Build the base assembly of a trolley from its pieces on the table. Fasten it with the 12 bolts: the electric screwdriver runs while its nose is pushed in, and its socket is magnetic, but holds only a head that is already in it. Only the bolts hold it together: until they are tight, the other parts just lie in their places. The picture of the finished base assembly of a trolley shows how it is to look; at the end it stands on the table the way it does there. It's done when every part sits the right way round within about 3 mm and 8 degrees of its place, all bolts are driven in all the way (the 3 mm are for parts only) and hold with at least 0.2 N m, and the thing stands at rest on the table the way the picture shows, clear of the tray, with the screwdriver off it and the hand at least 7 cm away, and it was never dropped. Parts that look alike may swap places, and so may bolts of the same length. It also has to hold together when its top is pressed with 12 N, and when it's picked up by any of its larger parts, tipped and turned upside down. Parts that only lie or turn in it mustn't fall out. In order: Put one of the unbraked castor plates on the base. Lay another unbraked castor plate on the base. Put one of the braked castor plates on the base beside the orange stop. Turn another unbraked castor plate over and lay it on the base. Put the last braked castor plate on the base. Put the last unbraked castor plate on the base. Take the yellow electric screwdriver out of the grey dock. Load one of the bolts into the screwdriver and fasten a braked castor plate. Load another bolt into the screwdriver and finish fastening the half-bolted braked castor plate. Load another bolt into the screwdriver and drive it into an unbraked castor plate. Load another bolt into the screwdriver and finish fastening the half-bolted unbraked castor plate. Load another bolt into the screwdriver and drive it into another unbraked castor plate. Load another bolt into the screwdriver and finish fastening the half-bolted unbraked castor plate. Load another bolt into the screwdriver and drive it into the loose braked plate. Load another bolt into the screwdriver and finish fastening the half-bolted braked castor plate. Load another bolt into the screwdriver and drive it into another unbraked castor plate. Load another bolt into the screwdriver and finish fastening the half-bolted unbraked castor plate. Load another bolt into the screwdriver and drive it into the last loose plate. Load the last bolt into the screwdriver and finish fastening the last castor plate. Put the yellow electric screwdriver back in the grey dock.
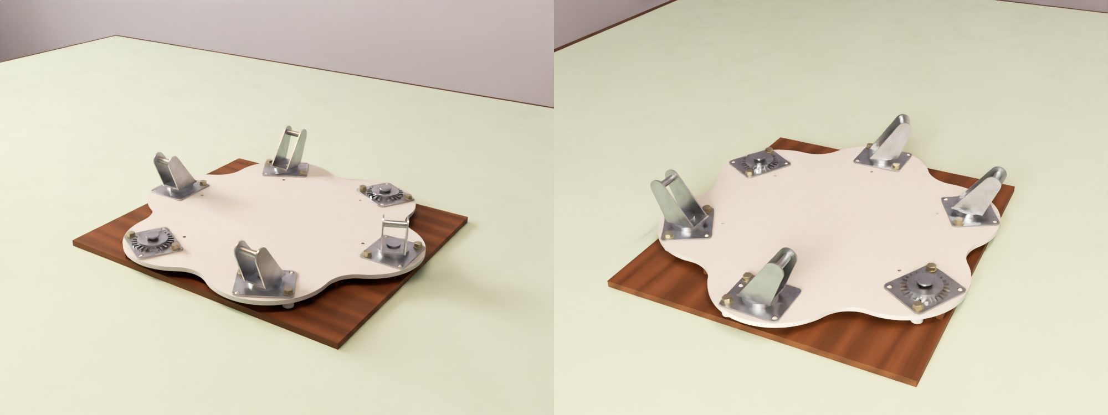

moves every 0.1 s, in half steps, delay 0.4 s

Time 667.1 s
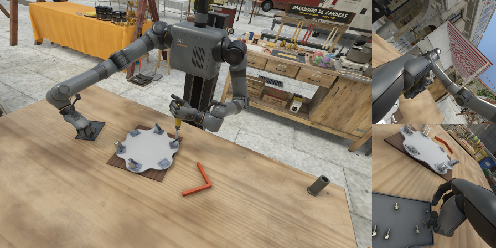C539 R395665416502600498587497450002t517533608i525560609m506544575r487541566e421599495 L497611431435484575573515566000t570407579i524462571m506463570r487466566e599635482

hold
L500498500
L505498497
L505500497
hold
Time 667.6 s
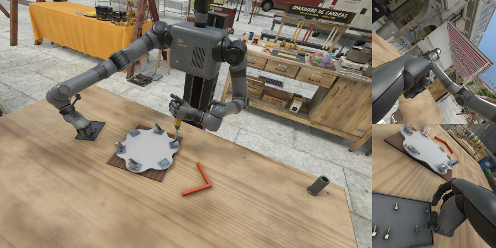C539 R395665416502600498587497450002t517533608i525560609m506544575r487541566e421599495 L496611431435485575573515566000t570407579i524462571m506463570r487466566e599635482

hold
hold
hold
hold
hold
L501500498
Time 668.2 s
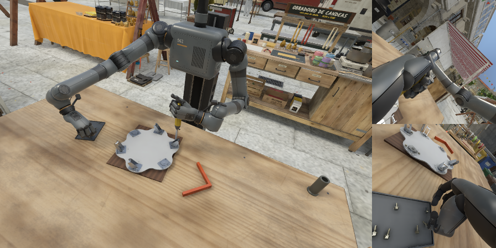C539 R395665416502600498587497450002t517533608i525560609m506544575r487541566e421599495 L497611431435484575573515566000t570407579i524462571m506463570r487466566e600635482

L501500496
L502500494
L502500494
hold
L501498504
L502498513
L502498513
L500500506m500498494
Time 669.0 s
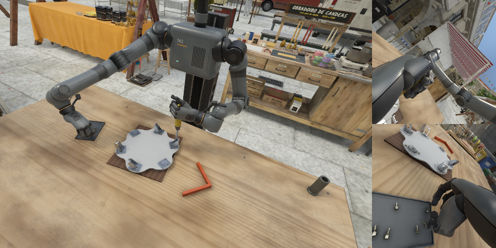C539 R395665416502600499587497450002t517533608i525560609m506544575r487541566e421599495 L497612430435484575573514567000t570407579i524462571m506463570r487466566e599635482

L494500498
L492500493
L492500493
L497502497
L506502502
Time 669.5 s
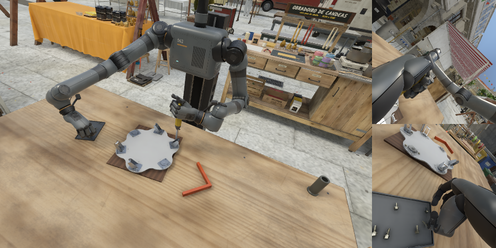C539 R395665416502600499587497450002t517533608i525560609m506544575r487541566e421599495 L497612431436484575573515566000t570407579i524462571m506463570r487466566e599635482

L513502504
L511500503r500498494
L504500501
L495502503i500499495
L488502505
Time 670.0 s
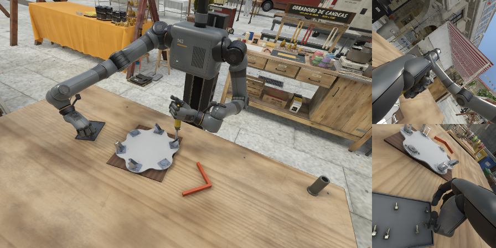C539 R395665416502600499587497450002t517533608i525560609m506544575r487541566e421599495 L497613431435484575573514567000t570407579i524462571m506463570r487466566e599635482

L490500505
Lm500498494
L502500501
L505500497
hold
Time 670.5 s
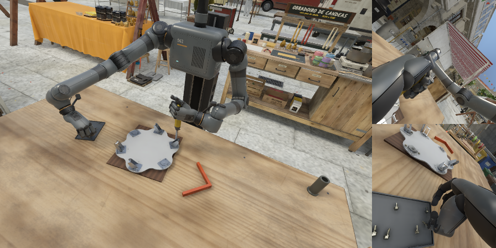C539 R395665416502600498587497450002t517533608i525560609m506544575r487541566e421599495 L497613431435484575573515566000t570407579i524462571m506463570r487467565e599636482

hold
L501500498
hold
hold
hold
hold
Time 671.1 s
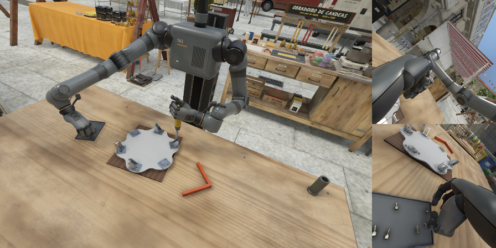C539 R395665416502600498587497450002t517533608i525560609m506544575r487541566e421599495 L497613431435484575573514566000t570407579i524462571m506463570r487467565e599635482

hold
L500504500
L500506500
L500506500
L500506500
hold
L501506498
L501508498
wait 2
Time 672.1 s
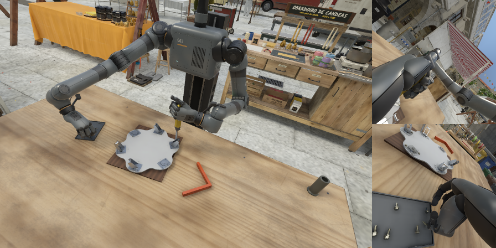C539 R395665416502600498587497450002t517533608i525560609m506544575r487541566e421599495 L497614431435485575573515566000t570407579i524462571m506463570r487467565e599635482

hold
hold
hold
Le491504510
L501508498
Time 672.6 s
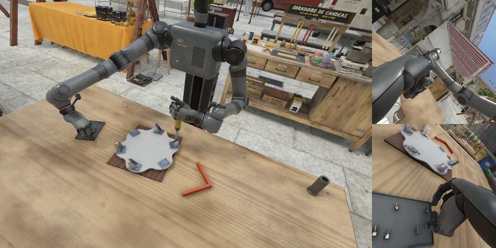C539 R395665416502600498587497450002t517533608i525560609m506544575r487541566e421599495 L497614431435485575573515566000t570407579i524462571m506463570r487467565e599635482

hold
hold
L501508498
hold
hold
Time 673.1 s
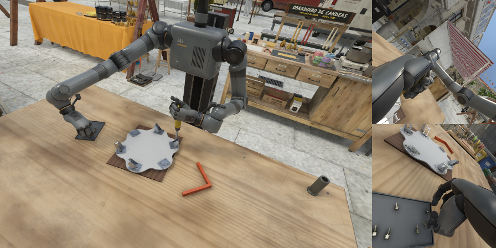C539 R395665416502600498587497450002t517533608i525560609m506544575r487541566e421599495 L497614431435485575573515566000t570407579i524462571m506463570r487467565e598636483

hold
L501508498
hold
hold
L501508496
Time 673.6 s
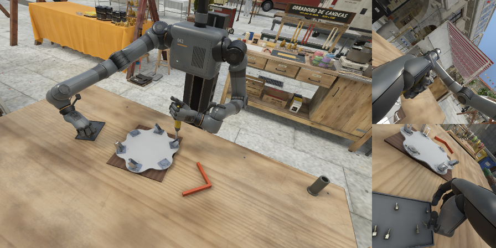C539 R395665416502600498587497450002t517533608i525560609m506544575r487541566e421599495 L497615431435485575573515566000t570407579i524462571m506463570r487467565e598636483

hold
hold
hold
L501508498
hold
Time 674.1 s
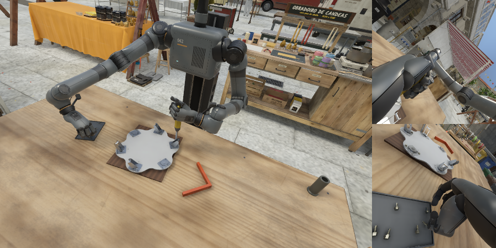C539 R395665416502600498587497450002t517533608i525560609m506544575r487541566e421599495 L497615431435485575573515566000t570407579i524462571m506463570r487467565e598636483

hold
hold
hold
hold
L501508498
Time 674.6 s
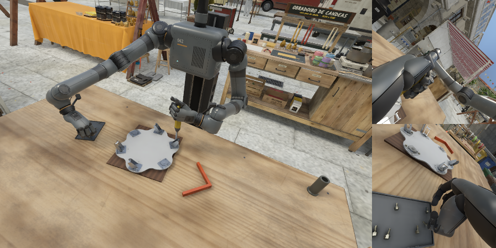C539 R395665416502600498587497450002t517533608i525560609m506544575r487541566e421599495 L497615431435485575573515566000t570407579i524462571m506463570r487467565e598636483

hold
Lm500498493
hold
hold
hold
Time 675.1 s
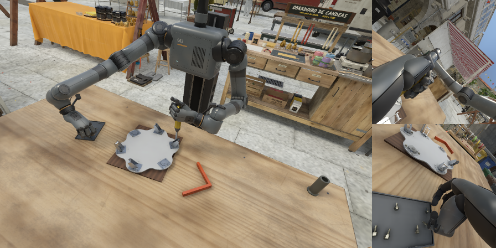C539 R395665416502600498587497450002t517533608i525560609m506544575r487541566e421599495 L497615431435485575573515567000t570407579i524462571m506463570r487466566e598636483

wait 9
R500506500
R501512504500502500500
R503516505500504500500
R501516504500504500500
R501514502
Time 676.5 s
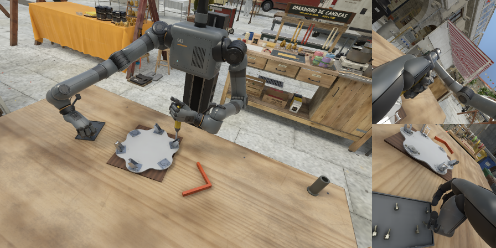C539 R395665416502600498587497450002t517533608i525560609m506544575r487541566e421599495 L497615431435486575573515566000t570407579i524462571m506463570r487467566e598636483

R500512500500502500500
R501510498
R501508498
R501506498
hold
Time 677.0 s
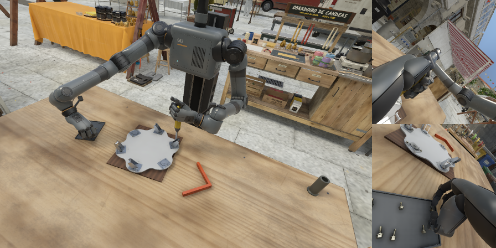C539 R396669418502600498585497448002t517533608i525560609m506544575r487541566e421601497 L497615431435486575573515566000t570407579i524462571m506463570r487467566e598636483

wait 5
Rt501502500i500497500
R498502499t501503499i500498499
Rt501504498i500497498m500500497r500500497
R501502498t500504499i500498499
Rt500502499m500500497r500500497
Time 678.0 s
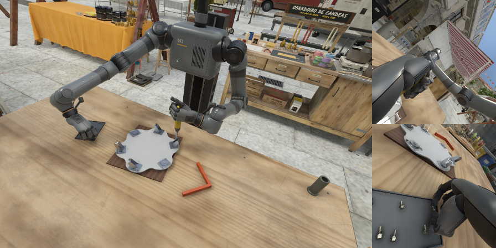C539 R396671417502600498585497448002t517533608i525560609m506544575r487541566e421601496 L497615431435486575573515566000t570407579i524462571m506463570r487467566e598636483

Rm500500497r500500497
Rt500501500i500499500m500500497r500500497
Rt500501500i500499500m500500497r500500497
Ri500499500m500500497r500501498
Rt500502500i500498500r500501498
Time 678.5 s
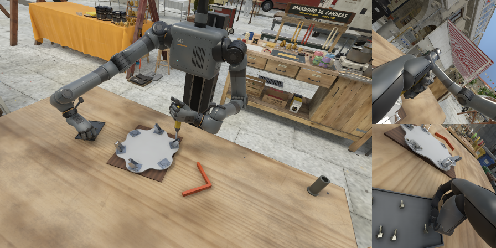C539 R396671418502600498585497448000t518537607i525557608m506544572r487541563e422601496 L497615431435486575573515566000t570407579i524462571m506463570r487467566e598636483

Rt500501500i500499500m500501498r500501499
Rt500501500i500499500
Rt500502500i500498500
hold
hold
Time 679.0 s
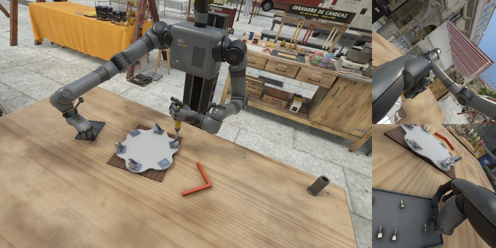C539 R396671418502600498585497448000t518539606i525555608m506544567r487542559e422601496 L497615431435486575573515566000t570407579i524462571m506463570r487467566e598636483

Rt500503499i500498499
hold
hold
hold
hold
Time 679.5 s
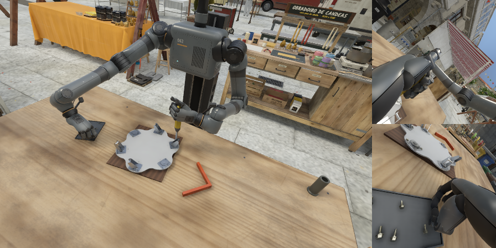C539 R396671418502600498585497448000t518539607i525554608m506545566r487542559e422601496 L497615431435486575573515566000t570407579i524462571m506463570r487467566e598636483

hold
R500500500500504500500
R499498504500512500500t501502499
R497496510500522500500m500499501r500500501
R500498515500530500500
R500500515498534499500
R501502511498538499500m500500501
R500502506500538500500r500499501e495520557
